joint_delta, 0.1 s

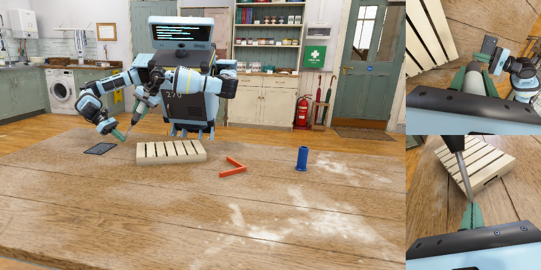R joints 88 57 -73 98 120 -55 110, 499 -182 60, -1 78 -62, 100 1 -1, 1. L joints 117 14 -81 91 94 -69 76, 501 -91 193, 0 -51 -86, 1 -86 51, 35. Torso joints 370. Base. Camera 1623 489 491, -93 -22 -31, -24 97 2

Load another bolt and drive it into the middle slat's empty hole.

R500499502500504501499499 L496497497501495504502490 B500500500
